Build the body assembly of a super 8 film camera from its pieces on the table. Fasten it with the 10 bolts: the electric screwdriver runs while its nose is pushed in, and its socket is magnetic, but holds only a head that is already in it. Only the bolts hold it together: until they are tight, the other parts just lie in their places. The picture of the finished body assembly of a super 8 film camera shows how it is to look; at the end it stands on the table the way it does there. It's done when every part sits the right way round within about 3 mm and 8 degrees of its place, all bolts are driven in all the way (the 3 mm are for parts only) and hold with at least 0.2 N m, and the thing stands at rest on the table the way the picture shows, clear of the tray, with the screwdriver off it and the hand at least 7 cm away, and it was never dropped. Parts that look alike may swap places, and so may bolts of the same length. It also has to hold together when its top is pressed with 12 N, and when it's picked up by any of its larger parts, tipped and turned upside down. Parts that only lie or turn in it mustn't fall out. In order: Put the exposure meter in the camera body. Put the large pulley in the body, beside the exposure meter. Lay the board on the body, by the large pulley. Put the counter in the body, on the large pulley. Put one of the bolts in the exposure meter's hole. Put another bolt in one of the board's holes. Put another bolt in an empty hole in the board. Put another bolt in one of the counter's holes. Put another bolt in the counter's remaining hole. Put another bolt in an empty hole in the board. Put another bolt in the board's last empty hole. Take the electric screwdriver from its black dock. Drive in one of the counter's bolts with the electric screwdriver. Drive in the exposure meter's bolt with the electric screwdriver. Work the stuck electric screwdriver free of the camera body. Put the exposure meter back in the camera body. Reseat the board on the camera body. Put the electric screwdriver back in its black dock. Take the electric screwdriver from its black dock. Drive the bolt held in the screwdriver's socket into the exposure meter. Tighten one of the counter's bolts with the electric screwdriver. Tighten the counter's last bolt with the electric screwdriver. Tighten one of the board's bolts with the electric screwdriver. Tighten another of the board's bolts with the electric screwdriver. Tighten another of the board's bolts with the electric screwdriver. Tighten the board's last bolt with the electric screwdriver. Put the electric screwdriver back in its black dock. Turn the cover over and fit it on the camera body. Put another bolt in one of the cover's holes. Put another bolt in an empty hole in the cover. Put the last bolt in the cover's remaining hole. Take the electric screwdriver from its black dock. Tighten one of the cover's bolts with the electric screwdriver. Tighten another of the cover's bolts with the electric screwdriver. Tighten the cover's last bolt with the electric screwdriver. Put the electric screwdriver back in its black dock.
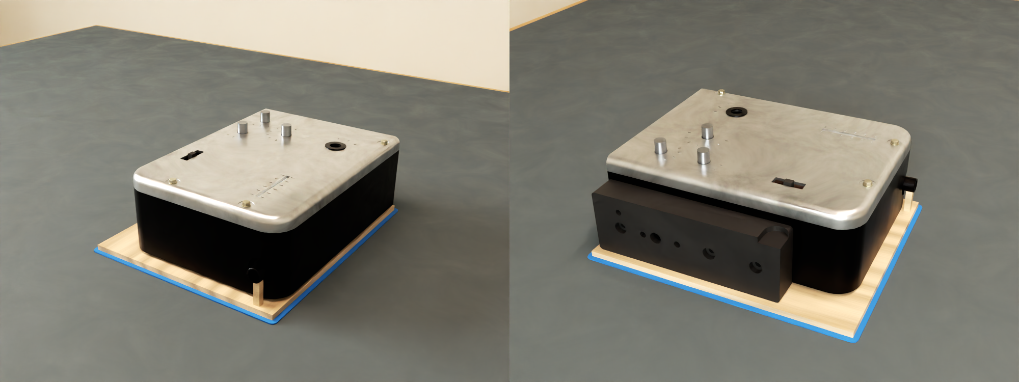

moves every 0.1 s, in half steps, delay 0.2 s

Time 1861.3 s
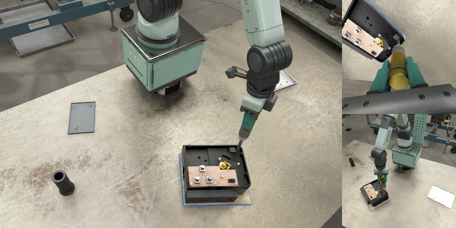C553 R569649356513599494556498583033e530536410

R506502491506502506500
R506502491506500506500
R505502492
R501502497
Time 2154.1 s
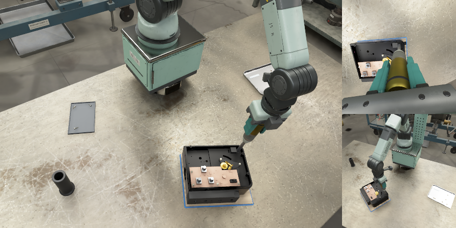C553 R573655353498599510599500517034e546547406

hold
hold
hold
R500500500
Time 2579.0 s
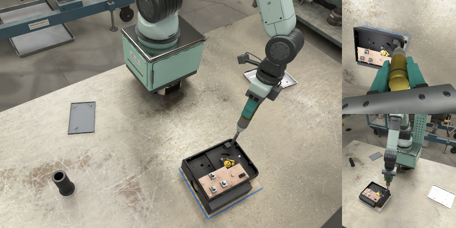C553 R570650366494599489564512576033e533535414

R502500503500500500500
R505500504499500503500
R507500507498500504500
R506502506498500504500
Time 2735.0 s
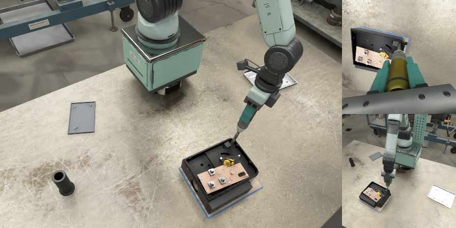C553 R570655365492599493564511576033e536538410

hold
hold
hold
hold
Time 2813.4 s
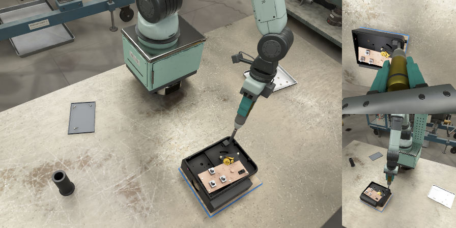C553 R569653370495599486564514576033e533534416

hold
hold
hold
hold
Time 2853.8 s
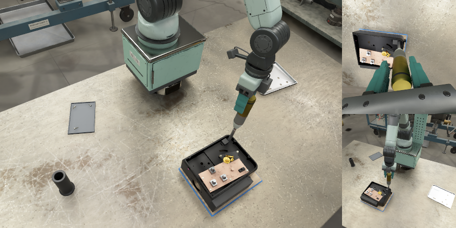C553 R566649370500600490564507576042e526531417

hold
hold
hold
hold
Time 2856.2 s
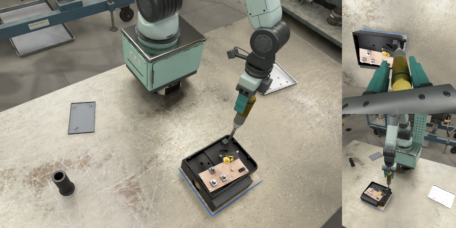C553 R566649370500600490564507576042e526531417

hold
hold
hold
hold
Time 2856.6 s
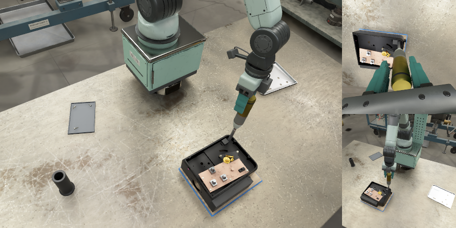C553 R566649370500600490564507576042e526531417

hold
hold
hold
hold
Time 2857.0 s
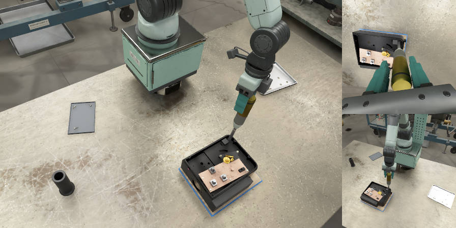C553 R566649370500600490564507576042e526531417

hold
hold
hold
hold
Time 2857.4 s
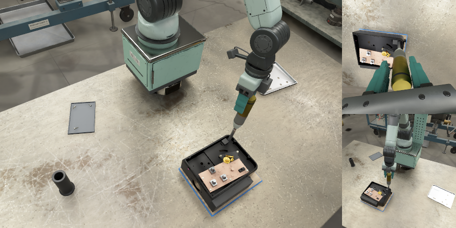C553 R566649370500600490564507576042e526531417

hold
hold
hold
hold
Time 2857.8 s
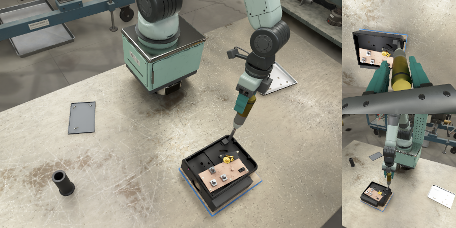C553 R566649370500600490564507576042e526531417

hold
hold
hold
hold
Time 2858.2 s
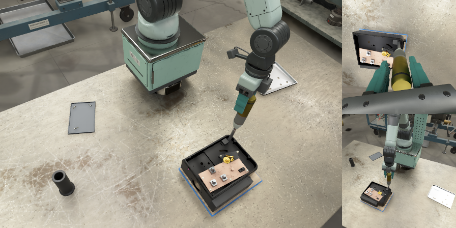C553 R566649370500600490564507576042e526531417

hold
hold
hold
hold
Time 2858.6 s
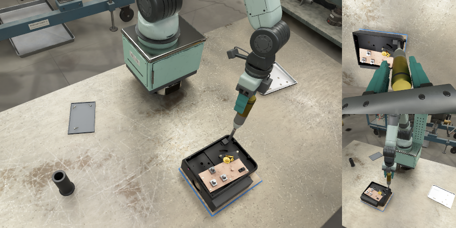C553 R566649370500600490564507576042e526531417

hold
hold
hold
hold
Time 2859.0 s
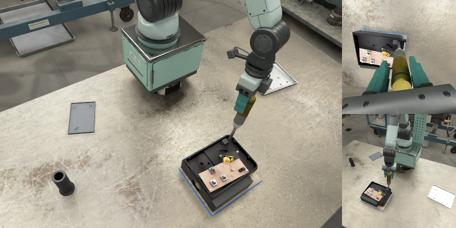C553 R566649370500600490564507576042e526531417

hold
hold
hold
hold
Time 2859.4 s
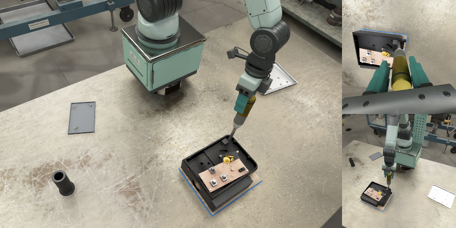C553 R566649370500600490564507576042e526531417

hold
hold
hold
hold
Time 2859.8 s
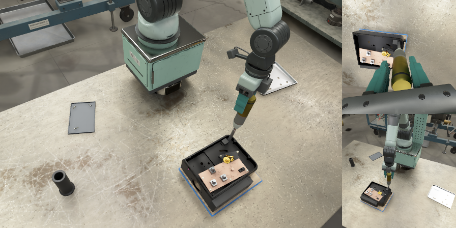C553 R566649370500600490564507576042e526531417

hold
hold
hold
hold
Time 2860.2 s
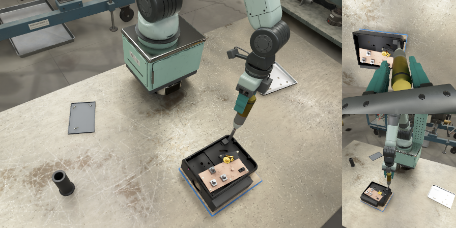C553 R566649370500600490564507576042e526531417

hold
hold
hold
hold
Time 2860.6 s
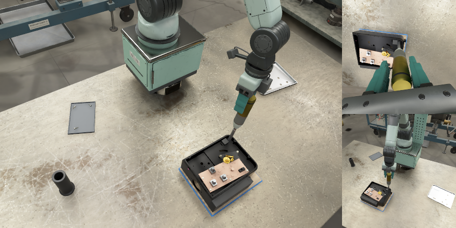C553 R566649370500600490564507576042e526531417

hold
hold
hold
hold
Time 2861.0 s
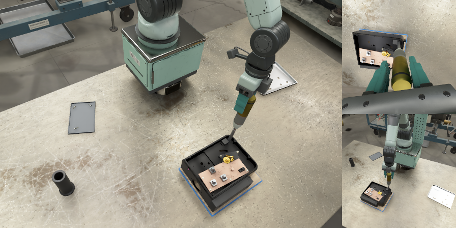C553 R566649370500600490564507576042e526531417

hold
hold
hold
hold
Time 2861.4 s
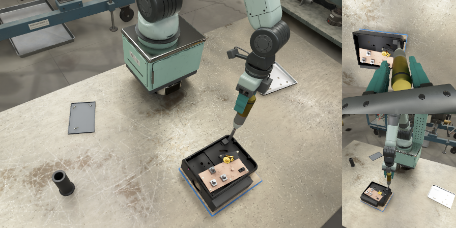C553 R566649370500600490564507576042e526531417

hold
hold
hold
hold
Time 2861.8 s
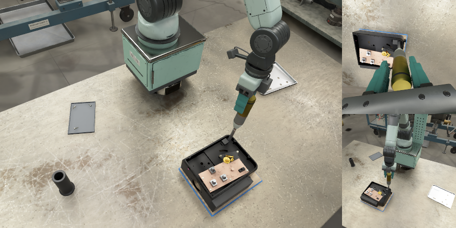C553 R566649370500600490564507576042e526531417

hold
hold
hold
hold
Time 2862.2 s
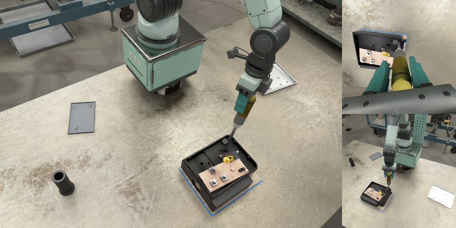C553 R566649370500600490564507576042e526531417

hold
hold
hold
hold
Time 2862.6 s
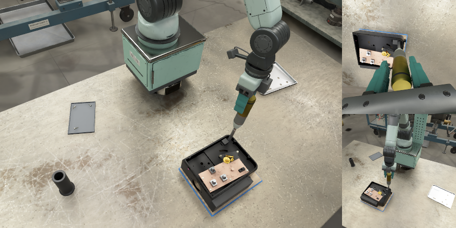C553 R566649370500600490564507576042e526531417

hold
hold
hold
hold
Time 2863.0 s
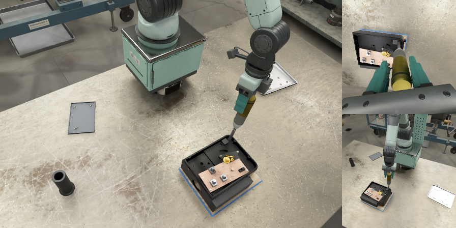C553 R566649370500600490564507576042e526531417

hold
hold
hold
hold
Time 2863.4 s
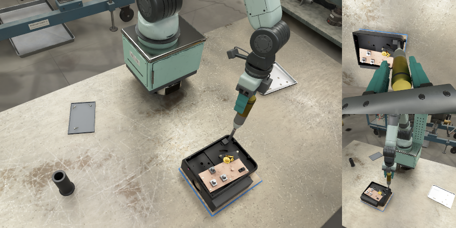C553 R566649370500600490564507576042e526531417

hold
hold
hold
hold
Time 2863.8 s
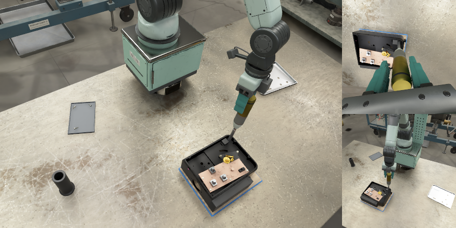C553 R566649370500600490564507576042e526531417

hold
hold
hold
hold
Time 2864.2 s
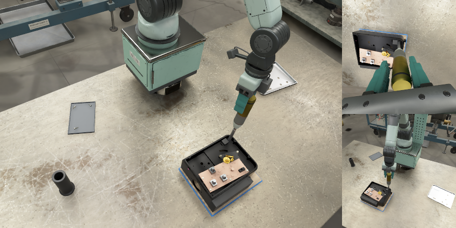C553 R566649370500600490564507576042e526531417

hold
hold
hold
hold
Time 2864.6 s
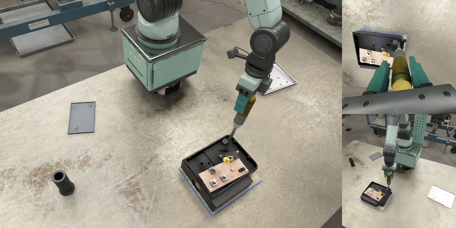C553 R566649370500600490564507576042e526531417

hold
hold
hold
hold
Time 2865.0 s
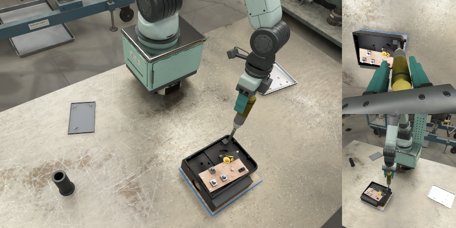C553 R566649370500600490564507576042e526531417

hold
hold
hold
hold
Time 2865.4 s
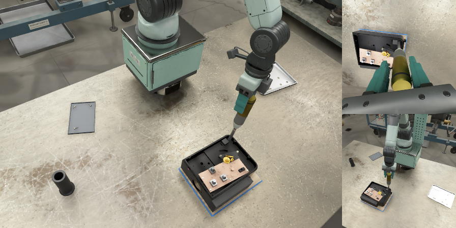C553 R566649370500600490564507576042e526531417

hold
hold
hold
hold
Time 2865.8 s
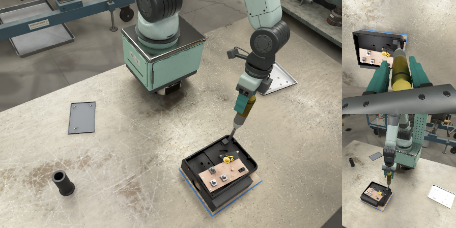C553 R566649370500600490564507576042e526531417

hold
hold
hold
hold
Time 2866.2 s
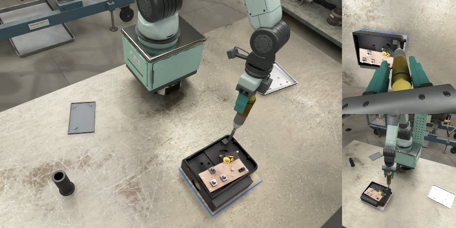C553 R566649370500600490564507576042e526531417

hold
hold
hold
hold
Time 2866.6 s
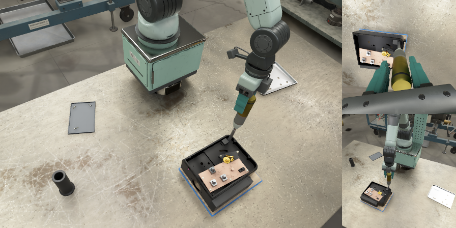C553 R566649370500600490564507576042e526531417

hold
hold
hold
hold
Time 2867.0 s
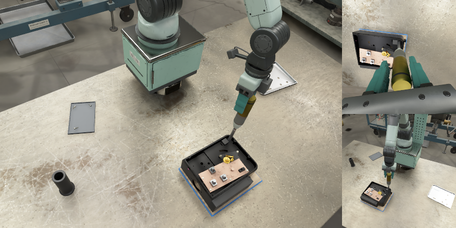C553 R566649370500600490564507576042e526531417

hold
hold
hold
hold
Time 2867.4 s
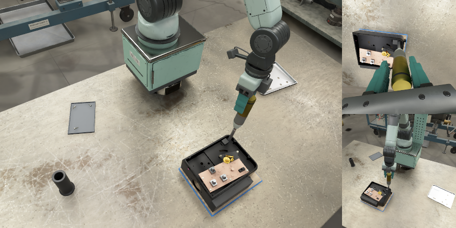C553 R566649370500600490564507576042e526531417

hold
hold
hold
R502502499500500500504
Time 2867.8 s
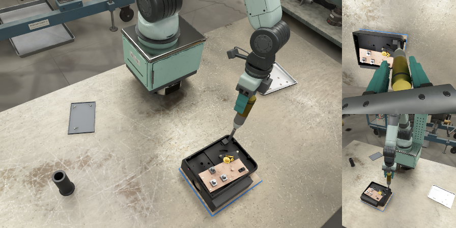C553 R566649370500600490564507576042e526531417

R503506498501500502500
R502508496502500503500
R504508495
R504508495501500502500
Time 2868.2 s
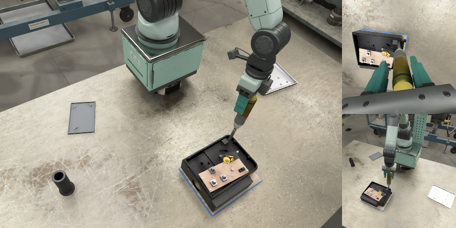C553 R566649370499600491564507576046e527532416

R505508497502500503500
R505508497
R505510497502500503500
R503508498
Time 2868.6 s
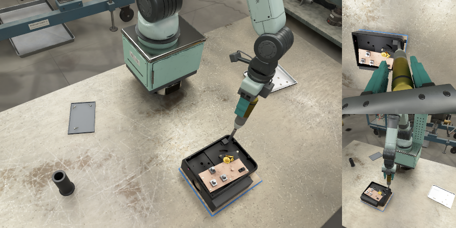C553 R567651369497600492564508576046e530534414

hold
hold
hold
hold
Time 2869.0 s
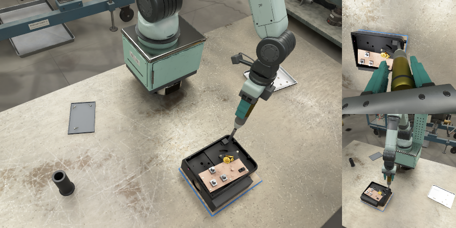C553 R568652369496600493564508576046e531535413

hold
hold
hold
hold
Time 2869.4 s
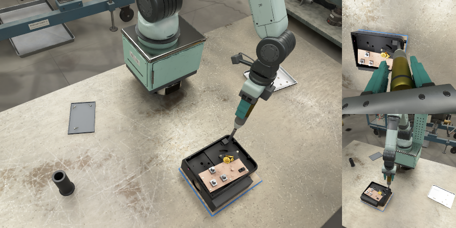C553 R568652369496600493564508576046e531535413

R500500500501484502500
R500500500502458503500
R500500500502442503500
R500500500502440503500
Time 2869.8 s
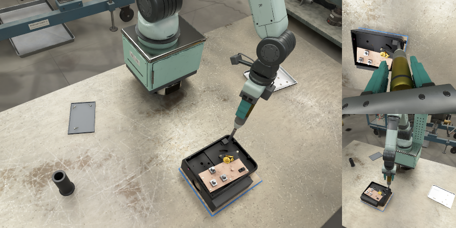C553 R568652369496600493552508585046e530535412

R500498500503438505500
R500500500503438505500
R500500500502438503500
R500500500502440503500
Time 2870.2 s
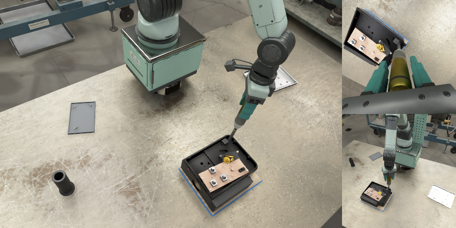C553 R568652369496600493514507599046e528535410

R500500500503440505500
R501500502503438505500
R501500502502438503500
R500500500502438503500
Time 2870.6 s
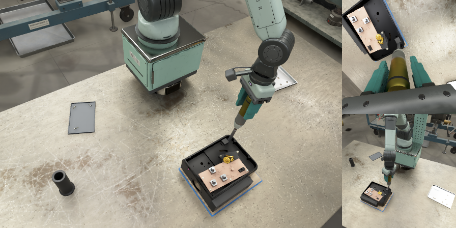C553 R568652369495600493468505595046e525535408

R500500500503440505500
R500500500503438505500
R500500500503438505500
R500500500503438505500
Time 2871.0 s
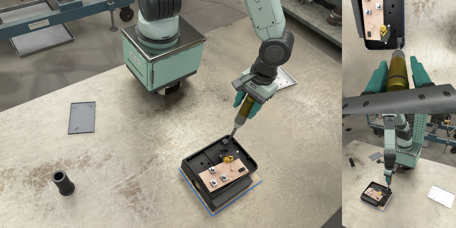C553 R568652369495600493429502571046e523536405

R500500500502454503500
hold
R500500500500496500500
hold
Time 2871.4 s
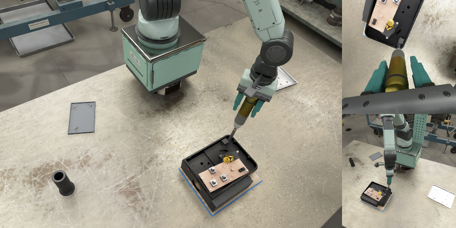C553 R568652369495600493408498540046e521537403

hold
hold
hold
hold
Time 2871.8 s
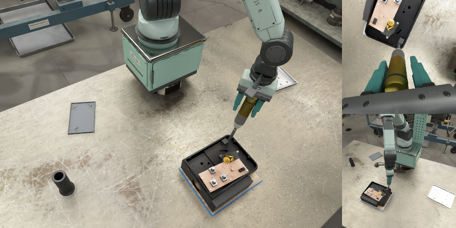C553 R568652369495600493408498539046e521537403

hold
hold
hold
hold
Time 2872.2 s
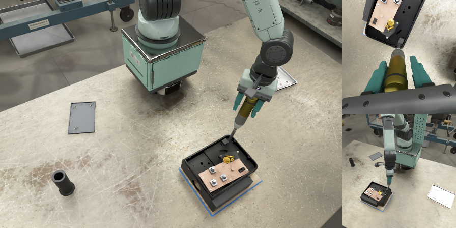C553 R568652369495600493408498539046e521537403

hold
hold
hold
hold
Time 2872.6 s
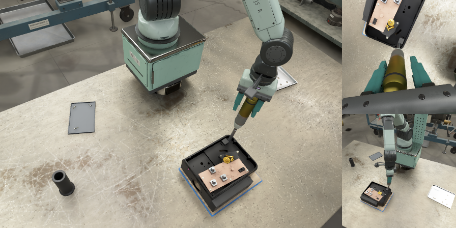C553 R568652369495600493408498539046e521537403

hold
hold
hold
R498500501
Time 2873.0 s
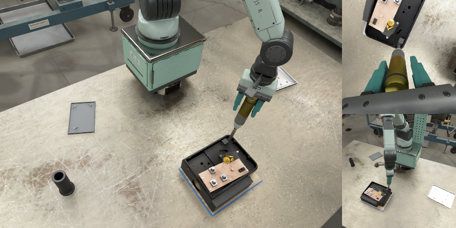C553 R568652369495600493408498539046e521537403

R495500503498496497500
R492500505497492495500
R490500504498492497500
R490500504498492497500
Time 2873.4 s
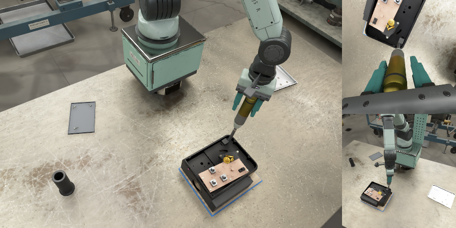C553 R567652370497600492407500537046e520536403

R489500505499492494500
R490500504499494494500
R495498503499496498500
hold
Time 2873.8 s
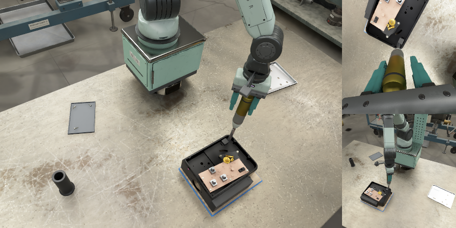C553 R565652371501600490405504531047e517534405

hold
hold
hold
hold
